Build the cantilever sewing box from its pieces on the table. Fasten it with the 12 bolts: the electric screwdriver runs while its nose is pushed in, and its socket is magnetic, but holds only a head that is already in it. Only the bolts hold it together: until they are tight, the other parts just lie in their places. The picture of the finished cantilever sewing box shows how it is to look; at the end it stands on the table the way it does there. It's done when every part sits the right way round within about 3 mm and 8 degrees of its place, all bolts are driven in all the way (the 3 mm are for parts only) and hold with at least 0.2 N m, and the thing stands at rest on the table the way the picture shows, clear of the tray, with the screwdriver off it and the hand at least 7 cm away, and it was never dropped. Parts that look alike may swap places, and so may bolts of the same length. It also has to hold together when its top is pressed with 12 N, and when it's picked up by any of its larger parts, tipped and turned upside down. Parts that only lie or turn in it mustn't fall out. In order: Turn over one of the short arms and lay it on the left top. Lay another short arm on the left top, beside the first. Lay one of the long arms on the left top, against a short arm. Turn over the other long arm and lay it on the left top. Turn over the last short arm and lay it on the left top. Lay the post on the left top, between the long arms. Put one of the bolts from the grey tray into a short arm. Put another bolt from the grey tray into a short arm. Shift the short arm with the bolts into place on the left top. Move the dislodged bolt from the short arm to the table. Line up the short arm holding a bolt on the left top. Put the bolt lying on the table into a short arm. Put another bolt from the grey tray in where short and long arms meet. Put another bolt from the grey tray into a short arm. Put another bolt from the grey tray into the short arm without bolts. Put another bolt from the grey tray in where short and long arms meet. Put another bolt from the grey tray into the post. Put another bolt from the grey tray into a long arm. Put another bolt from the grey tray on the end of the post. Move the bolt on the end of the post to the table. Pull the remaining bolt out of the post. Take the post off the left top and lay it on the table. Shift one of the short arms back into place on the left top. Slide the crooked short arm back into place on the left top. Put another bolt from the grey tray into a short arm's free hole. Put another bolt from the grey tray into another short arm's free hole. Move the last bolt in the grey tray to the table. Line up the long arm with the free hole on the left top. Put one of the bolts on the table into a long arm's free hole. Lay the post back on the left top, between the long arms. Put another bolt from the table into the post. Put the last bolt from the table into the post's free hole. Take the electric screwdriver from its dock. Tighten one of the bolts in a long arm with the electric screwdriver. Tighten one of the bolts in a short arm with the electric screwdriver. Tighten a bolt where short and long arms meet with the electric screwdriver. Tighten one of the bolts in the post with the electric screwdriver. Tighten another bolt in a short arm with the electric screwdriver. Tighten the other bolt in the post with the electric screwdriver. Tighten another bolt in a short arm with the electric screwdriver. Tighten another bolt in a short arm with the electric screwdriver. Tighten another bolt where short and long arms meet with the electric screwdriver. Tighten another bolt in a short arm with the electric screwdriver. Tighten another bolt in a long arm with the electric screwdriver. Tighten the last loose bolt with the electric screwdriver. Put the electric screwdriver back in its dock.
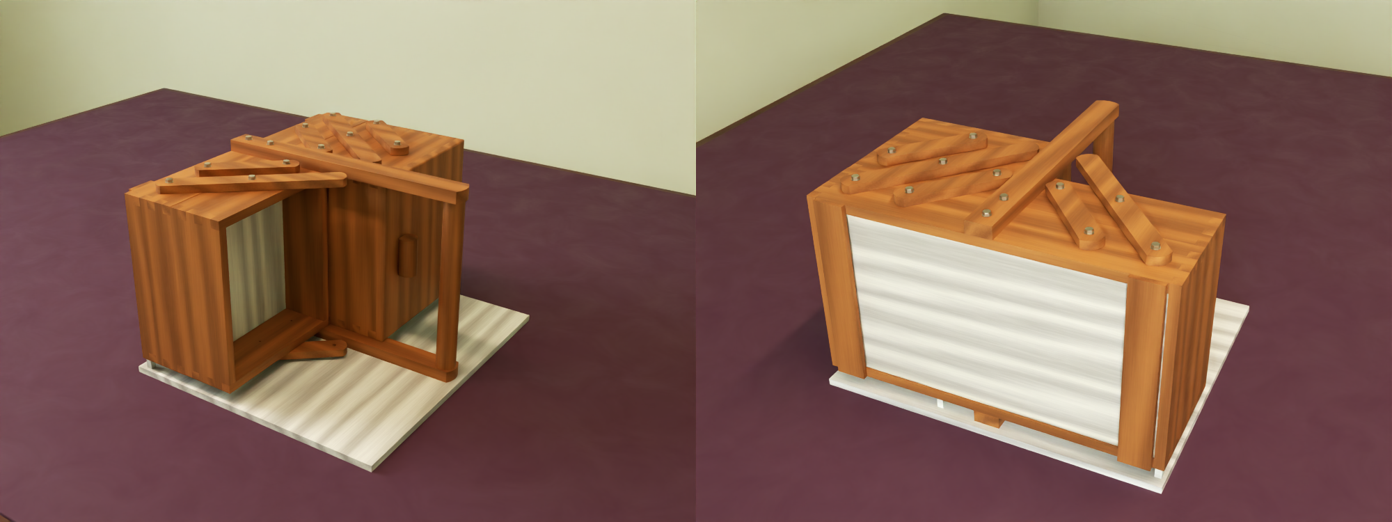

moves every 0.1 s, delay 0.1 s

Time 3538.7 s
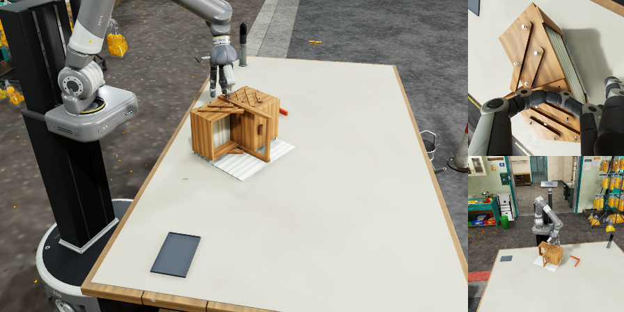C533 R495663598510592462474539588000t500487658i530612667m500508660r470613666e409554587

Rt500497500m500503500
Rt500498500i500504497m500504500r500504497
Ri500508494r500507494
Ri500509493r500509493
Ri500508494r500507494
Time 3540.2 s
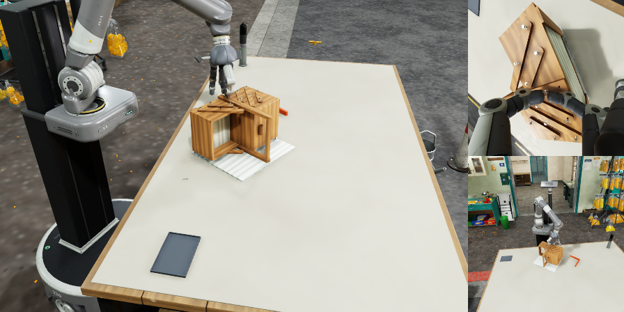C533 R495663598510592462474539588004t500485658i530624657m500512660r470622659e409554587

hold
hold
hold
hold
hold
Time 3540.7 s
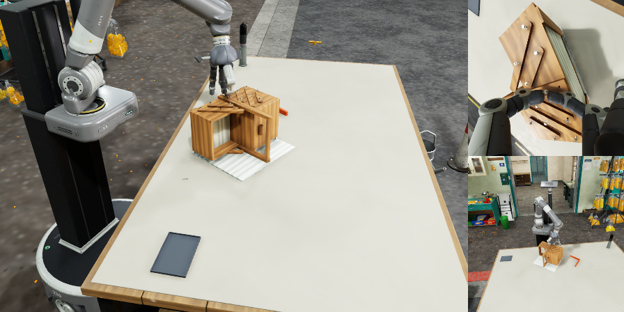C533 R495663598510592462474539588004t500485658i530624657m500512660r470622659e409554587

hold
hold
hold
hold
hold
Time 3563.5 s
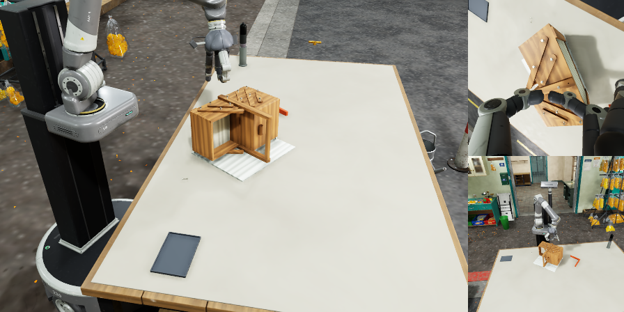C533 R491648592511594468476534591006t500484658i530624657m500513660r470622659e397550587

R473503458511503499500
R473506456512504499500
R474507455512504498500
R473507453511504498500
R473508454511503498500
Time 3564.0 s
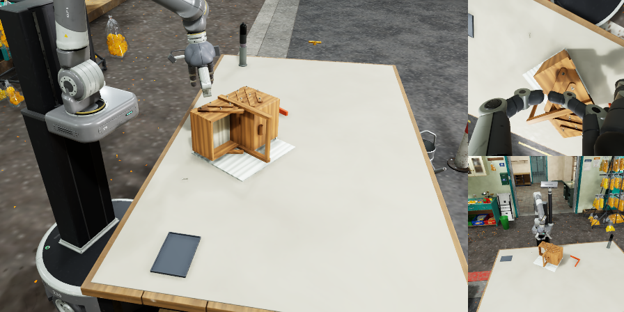C533 R476651569513599488483514598005t500485658i530624657m500513660r470622659e377547588

R475510456512503497500
R476513458511503497500
R476517459510503498500
R478522465508502498500
R482527472507501498500
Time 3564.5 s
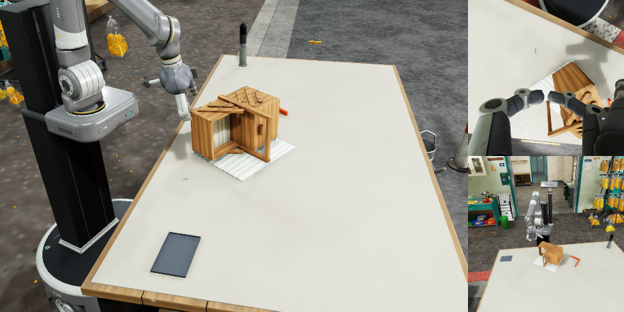C533 R462658546518598509489493599005t500485658i530624657m500513660r470622659e374546586

R488531480505501499500
R494534488502501499500
R497535495
R498536500
R500537500
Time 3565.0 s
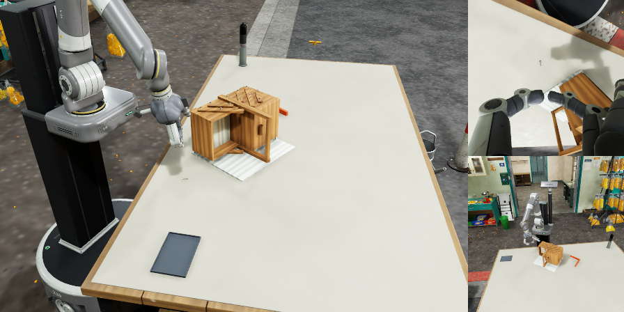C533 R457676539520597515490487599005t500485658i530624657m500513660r470622659e383548578

R500538499500500500500
R499538499
R499538500
R500536501
R500532501e515511475
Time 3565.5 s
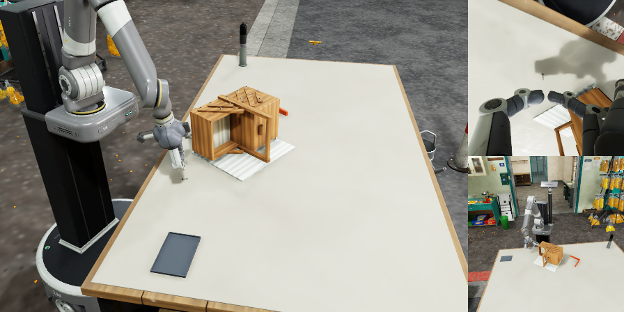C533 R457698538520597515490487599005t500485658i530624657m500513660r470622659e396552566

R500525500
R500517500e504507482
R500510501
hold
Re497500497
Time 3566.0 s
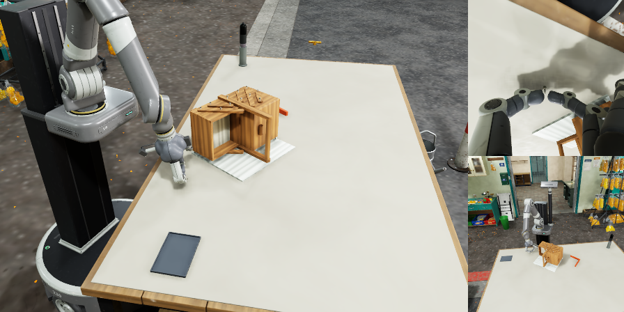C533 R457709538520597515490487599005t500485658i530624657m500513660r470622659e401557556

hold
hold
hold
hold
R500500500
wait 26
R500501500
R499503499
R499504498500501500500
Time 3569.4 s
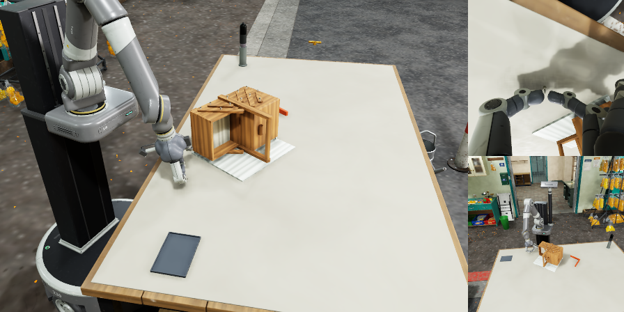C533 R457709538520597515490487599005t500485658i530624657m500513660r470622659e401557555

R499504498
R500504500
R500504500
R500504500
R500503500
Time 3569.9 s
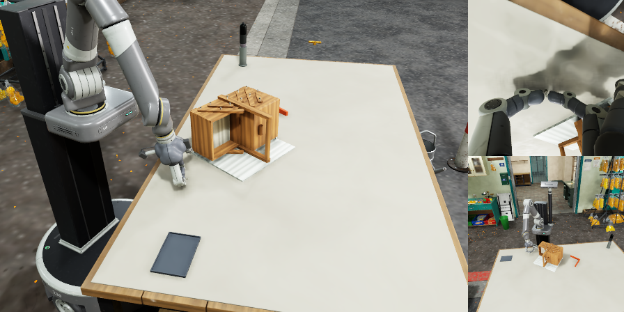C533 R457711538520597515491487599005t500485658i530624657m500513660r470622659e402558553

R500503500
hold
R500502500t500499500
R500503500
R500500500
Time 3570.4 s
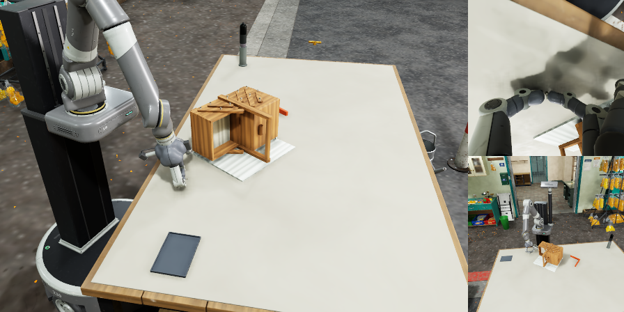C533 R457712538520597514491487599005t500485657i530624657m500513660r470622659e402559552

Rt500498502
hold
Rt500499501
R500500500
hold
hold
hold
hold
Rt500499501
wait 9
Rt500499502
hold
hold
Rt500499501
hold
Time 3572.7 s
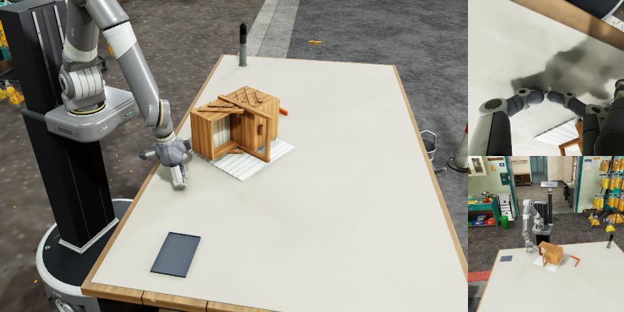C533 R457712538520597514491487599005t500485658i530624657m500513660r470622659e402559552

hold
R500501499
R501501498t500505500m500495500r500503498
hold
Rm500495500
Rt500500499m500499499
Rt500501498i500497503m500496497r500497503
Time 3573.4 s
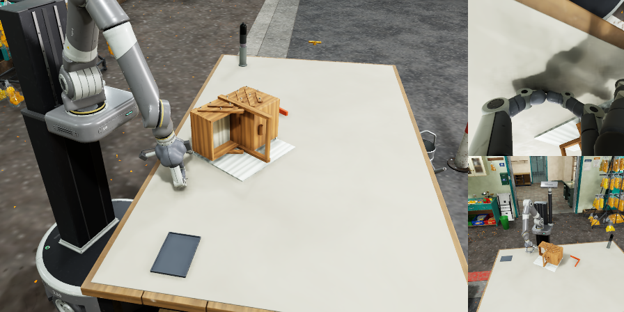C533 R457712537520597514491487599000t500488659i530624657m500510661r470624657e402559552

Ri500493506r500493506
Rt500502499i500493506m500496498
Ri500492506r500493506
Ri500492506r500492506
R500498500i500492506
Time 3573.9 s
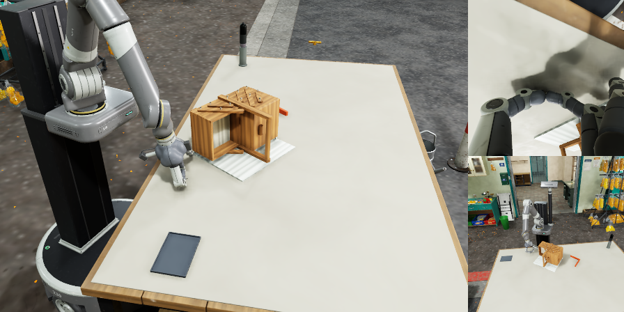C533 R457712537520597514491487599000t500487658i530616664m500510660r470617663e402559552

R500496500i500492505r500497502
R500494500r500497502
R500492500r500497502
R500490500i500498501
R500489500
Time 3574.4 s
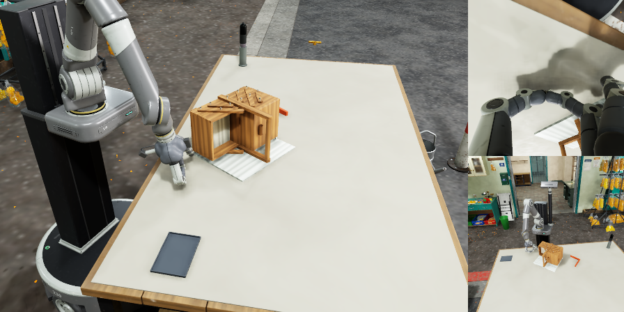C533 R457709537520597514491487599000t500488658i530607670m500509659r470610668e401558554

R500490500r500498501
R500492500i500499501
R500496500
Rr500498501
Rr500498501
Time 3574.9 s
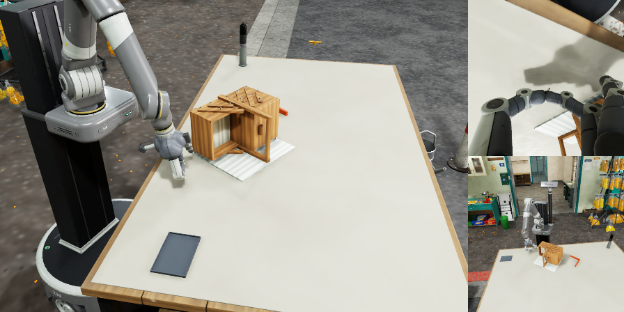C533 R457705537520597515491487599000t500488658i530606671m500509659r470607670e398556557

hold
Re482503478
hold
Rt500502499
hold
hold
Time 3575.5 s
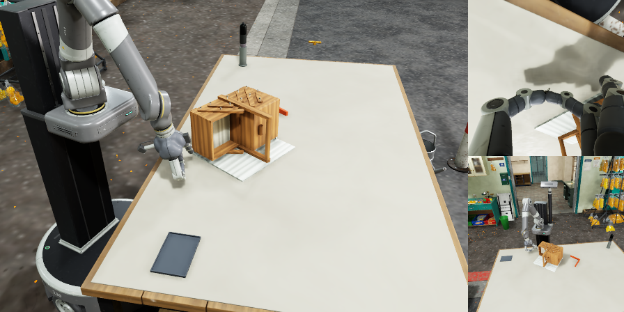C533 R457705537520597514491487599000t500488658i530606671m500509659r470606671e394556552

hold
Rm500497499
hold
hold
hold
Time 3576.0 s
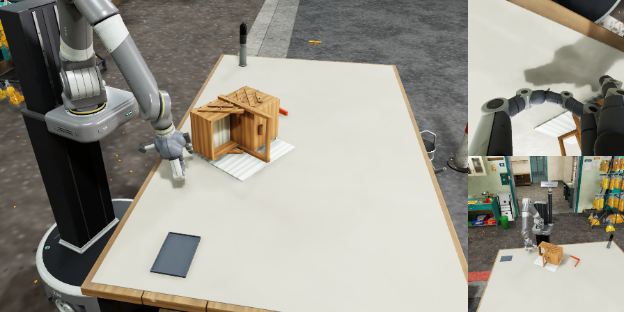C533 R457705537520597515491487599000t500488658i530606671m500508660r470606671e394556551

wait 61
Rm500496498
hold
hold
hold
hold
hold
hold
hold
hold
hold
hold
hold
Rm500497498
R500499500i500501499r500501499
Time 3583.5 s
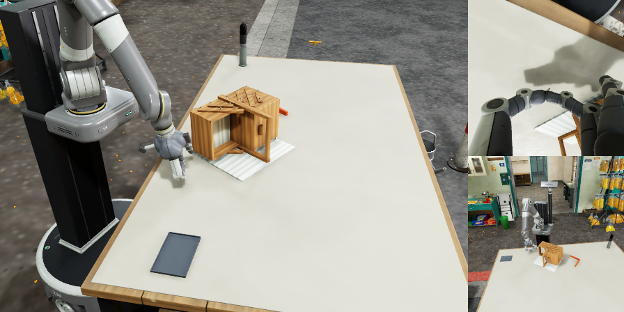C533 R457705537520597515491487599000t500488658i530606671m500508659r470606671e394556551

R500497500i500502498r500502499
R500493500i500503498m500498499r500503498
R500486500i500504498r500504498
R500478500i500504498r500503498
R500471500r500503498
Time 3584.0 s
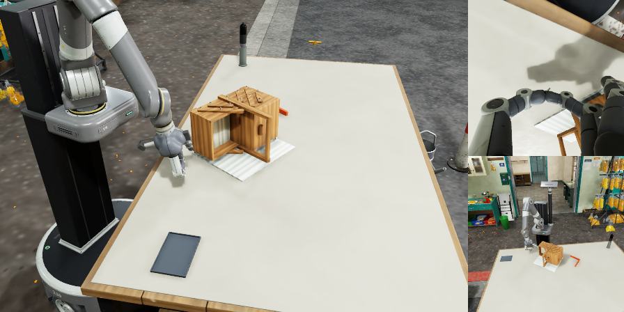C533 R457702537520597515491487599000t500488658i530609669m500508659r470608669e392555554

R501466500i500502499
R501463500r500502499
R500462500i500501499
R500463500r500501499
R501463501
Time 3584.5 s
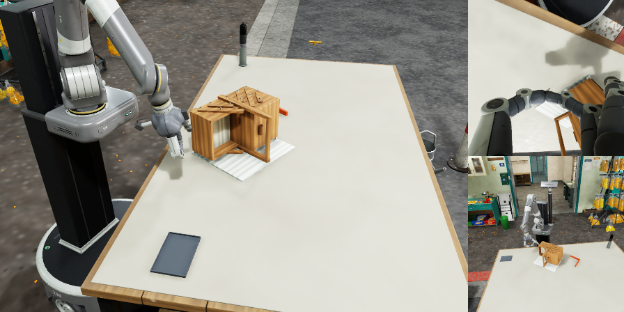C533 R457683537520597514491488599000t500488658i530612667m500508659r470612667e384549569

R502463503500500501500i500501499
R503464507499500501500
R506466514497500501500
R512470523495501502500
R516475531493501503500
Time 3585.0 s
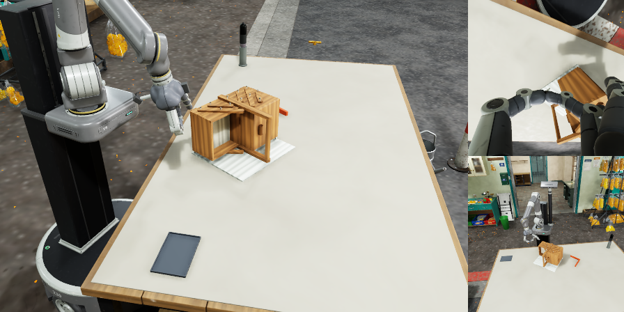C533 R459662541520597511491490599000t500488658i530612666m500508659r470612666e377547585

R519481536491500503500
R521486541490500503500
R523489545489501504500
R523490547489501504500
R523490548489500503500
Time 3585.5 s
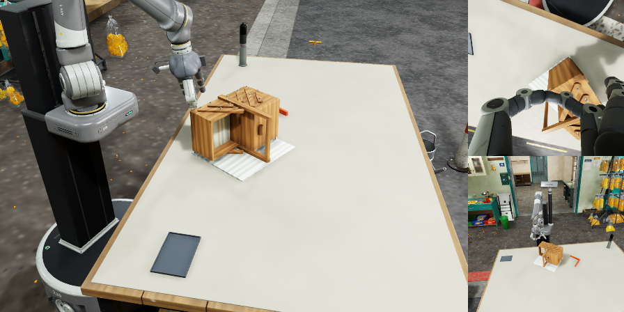C533 R470652561513599493493508599000t500488658i530612666m500508659r470612666e374547594

R523492548489499503500
R523492547489500503500
R522493544490500503500
R520496540490499502500e547510469
R519499536491499502500
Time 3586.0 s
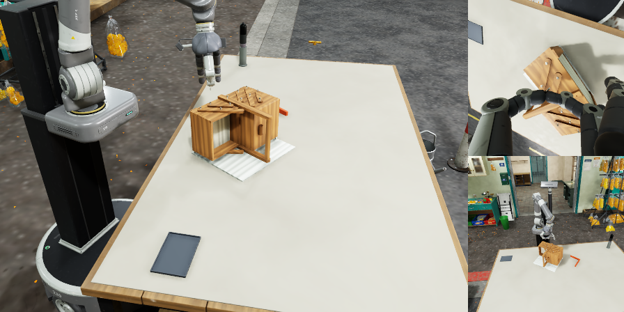C533 R482647587507596472492528596000t500488658i530612666m500508659r470612666e387548583

R517507530492500502500
R513515525493500502500e545518495
R508521517496499501500
R504524508498499500500
R501520503
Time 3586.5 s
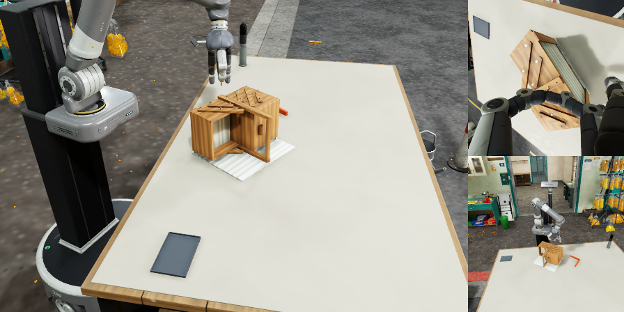C533 R491652602504591459490541591000t500488658i530612666m500508659r470612666e412556576

R500514501
R499508500
R499503499
hold
hold
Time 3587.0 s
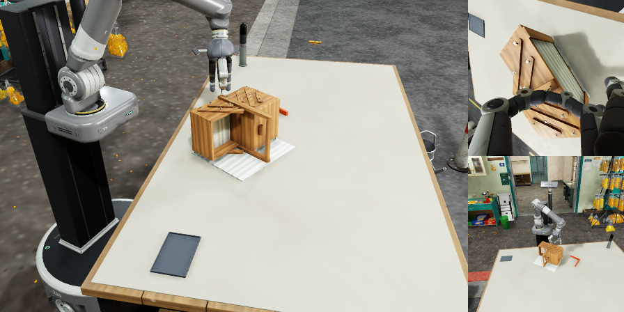C533 R491659603504591458489542590000t500488658i530612666m500508659r470612666e416558576

hold
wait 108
R500501500
R500503499
R500504499
hold
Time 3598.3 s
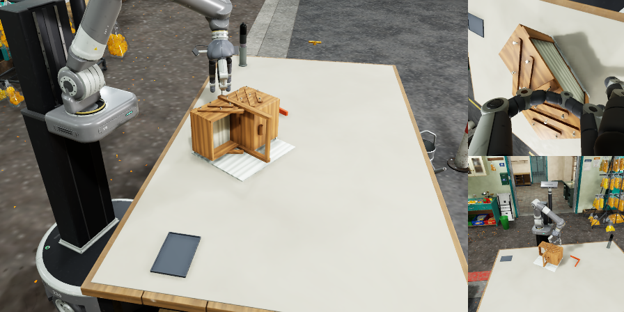C533 R491660603504591459489542590000t500488658i530612666m500508659r470612666e416559576

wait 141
R500501499
hold
hold
R500500500
hold
hold
Re498498507
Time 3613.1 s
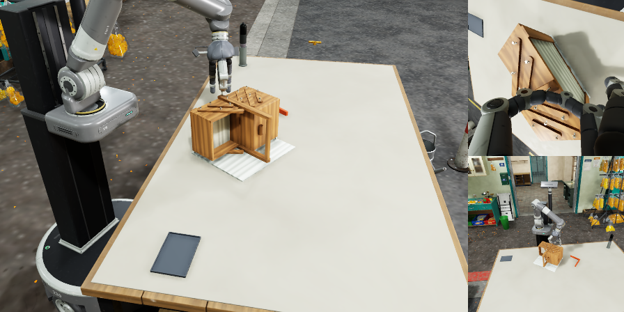C533 R491661603504591459489542590000t500488658i530612666m500508659r470612666e416559575

hold
hold
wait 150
R500500500
R500501500e500500503
R500502500
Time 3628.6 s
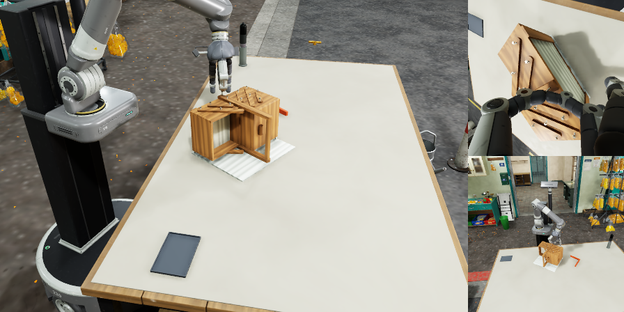C533 R491661603504591459489542590000t500488658i530612666m500508659r470612666e416558576

R500502500
hold
hold
hold
hold
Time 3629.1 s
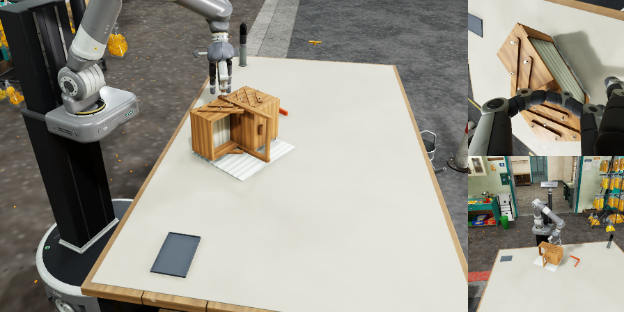C533 R491662603504591459489542590000t500488658i530612666m500508659r470612666e416559577

hold
hold
hold
hold
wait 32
R500501500
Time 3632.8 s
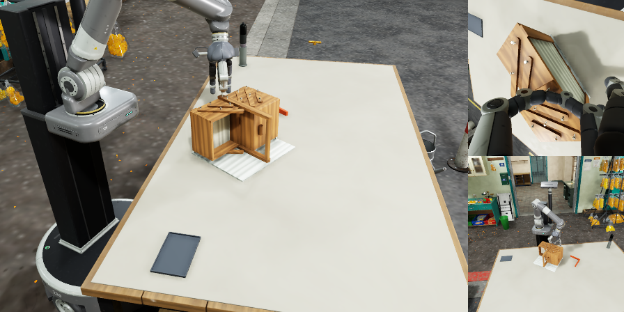C533 R491662603504591459489542590000t500488658i530612666m500508659r470612666e416558577

hold
hold
hold
hold
hold
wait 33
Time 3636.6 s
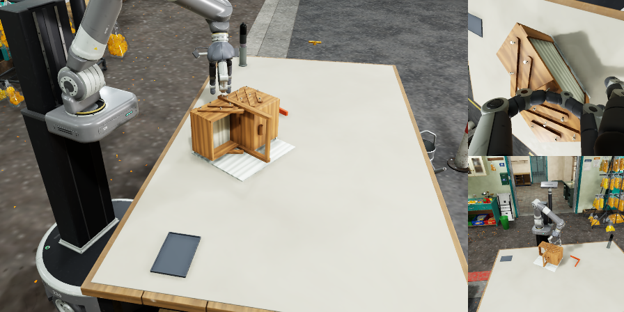C533 R491662603504591459489542590000t500488658i530612666m500508659r470612666e416559577

hold
hold
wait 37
R500501500
hold
R500501500
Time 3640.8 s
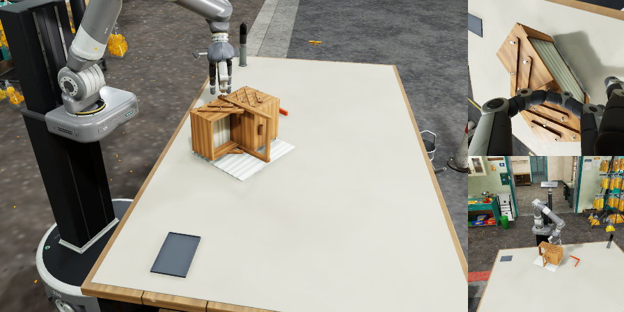C533 R491662603504591459489542590000t500488658i530612666m500508659r470612666e416559577

hold
hold
hold
hold
hold
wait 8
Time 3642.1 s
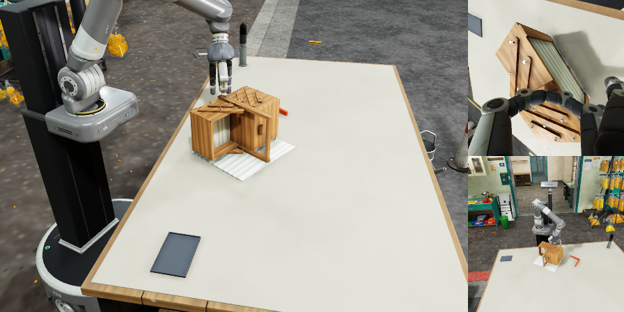C533 R491662603504591459489542590000t500488658i530612666m500508659r470612666e416559577

hold
hold
hold
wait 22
R500501500
R500502500
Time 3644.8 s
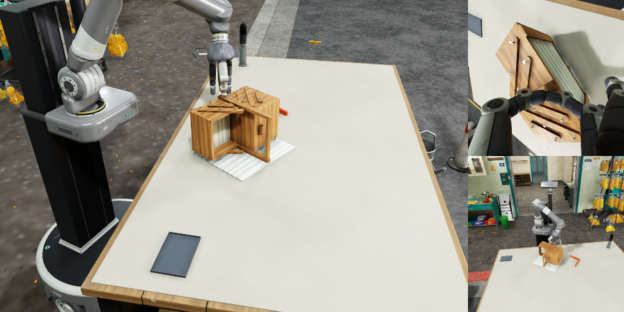C533 R491663603504591459489542590000t500488658i530612666m500508659r470612666e416559577

R500502499
hold
hold
hold
hold
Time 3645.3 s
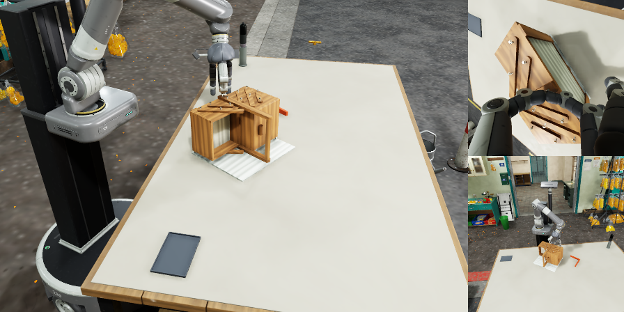C533 R491663603504591459489542590000t500488658i530612666m500508659r470612666e417559577

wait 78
Rt500501500m500499500
Rt500501500m500499500
Rt500499500m500501500
Rt500497500m500503500
hold
Rt500498500i500503498m500503500r500503498
Ri500508495r500508495
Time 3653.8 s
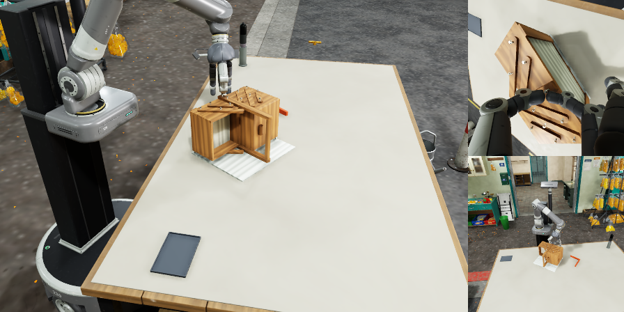C533 R491663603504591459489542590001t500486658i530612666m500510659r470612666e417559577

Ri500509493r500510493
Ri500508494m500501501r500508494
Ri500505496r500504496
Ri500503497r500502498
Ri500501499r500502498
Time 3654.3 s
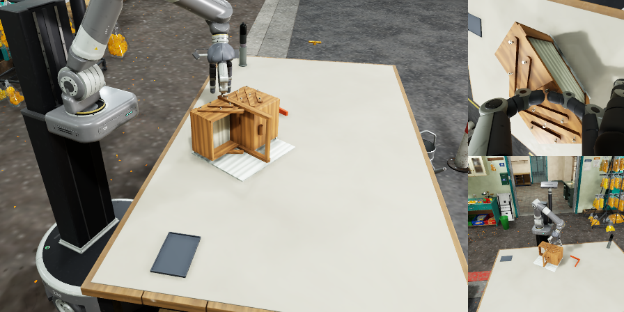C533 R491663603504591459489542590003t500486658i530624658m500512660r470622659e417559577

Ri500501499r500505496
Ri500505496e494495514
Ri500504496r500503497
R499499502500500500500i500502498
hold
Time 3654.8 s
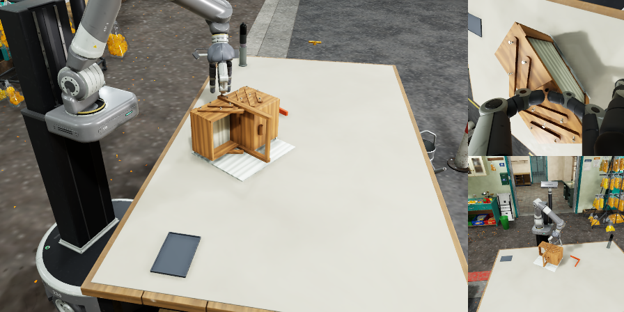C533 R491663603504591458489542590003t500486658i530625657m500512660r470625657e415558580

hold
hold
hold
hold
hold
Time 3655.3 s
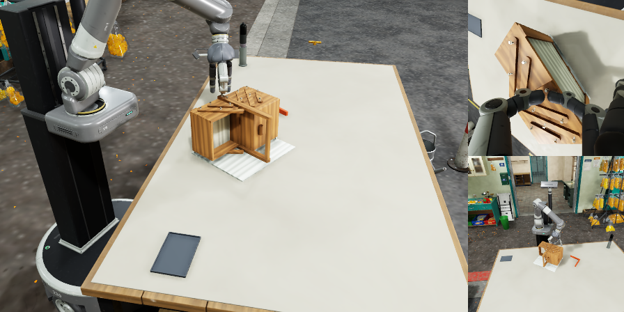C533 R491663603504591459489542590003t500486658i530625657m500512660r470625657e415558580

hold
hold
hold
hold
hold
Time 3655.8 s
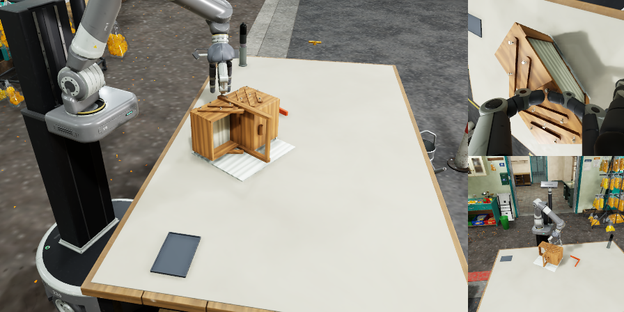C533 R491663603504591459489542590003t500486658i530625657m500512660r470625657e415558580

hold
hold
hold
hold
hold
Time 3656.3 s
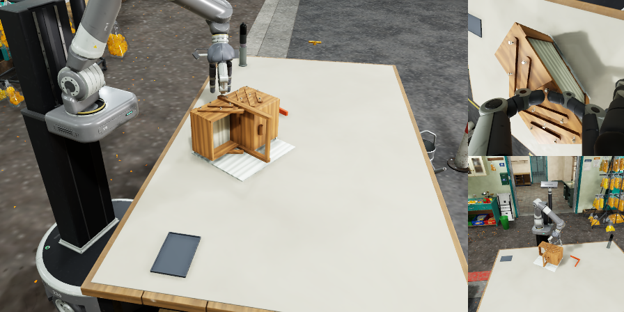C533 R491663603504591459489542590003t500486658i530625657m500512660r470625657e415558580

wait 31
Rt500498500m500502500
R500498501
R500496501
R500495501
R500493501
R500491501
R500492500
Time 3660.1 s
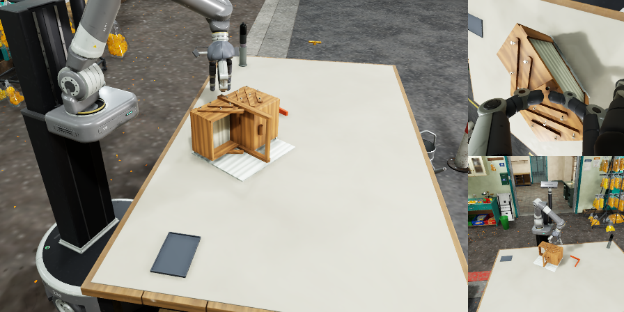C533 R491661603504591459489542590007t500484658i530625657m500514660r470625657e414557580

hold
hold
R500500500
hold
Re496498507
hold
